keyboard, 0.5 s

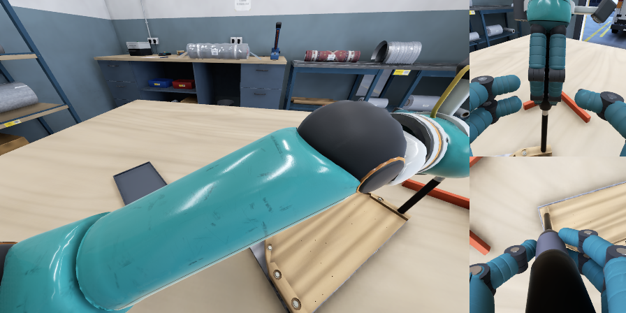R 365 153 201, -24 97 -9, -92 -26 -30, 19, tips 0 -17 144, 12 18 146, -12 19 145. L 305 106 180, 94 16 31, 31 1 -95, 50, tips 0 34 132, 12 -33 135, -12 -33 135. Base. Head 12 36. Camera 298, 0 59 81, 100 0 0

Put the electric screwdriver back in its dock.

R> d24 f5 w8 k4 j11 x15 L> a13 r1 s4 k1 j2 z12 thumb 0 -1 1
